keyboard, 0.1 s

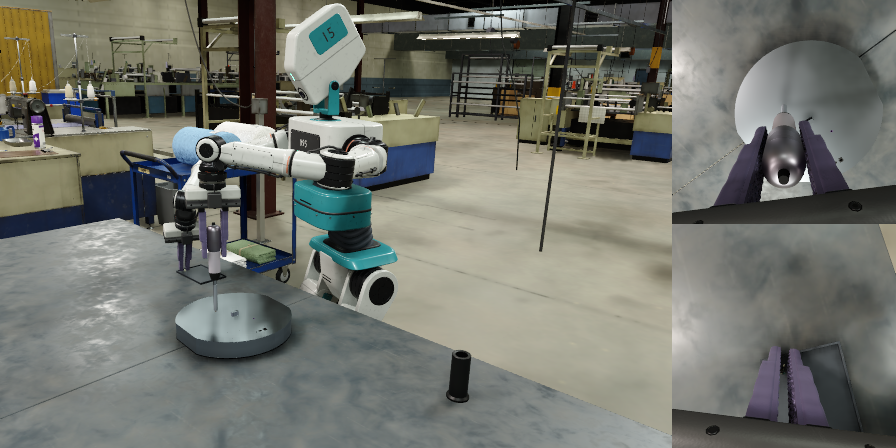R -487 629 1701, -15 94 32, 91 1 41, 9. L -293 439 1293, 0 100 -2, 95 1 32, 36. Base. Camera 1409, 1 27 96, 100 -3 0

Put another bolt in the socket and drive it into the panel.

L> d1 x35
